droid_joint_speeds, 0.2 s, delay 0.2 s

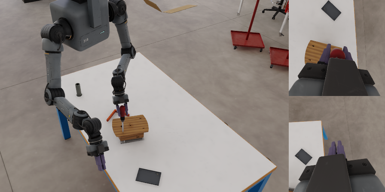R joints 14 23 6 85 -14 -65 21, 617 -493 1151, 55 -31 -78, -27 -94 19, 8. L joints 7 12 -61 102 9 -69 22, 371 -73 1055, 42 -26 -87, -54 -84 -1, 39. Torso joints 725. Base. Camera 1255 -1006 2277, -47 61 -64, 78 63 3

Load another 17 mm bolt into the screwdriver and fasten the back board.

[0.00, 0.00, 0.00, 0.00, 0.00, 0.00, 0.00, 0.91, -0.02, 0.02, 0.02, 0.02, -0.01, 0.00, -0.01, 1.00, 0.000, 0.000, 0.000, 0.00]
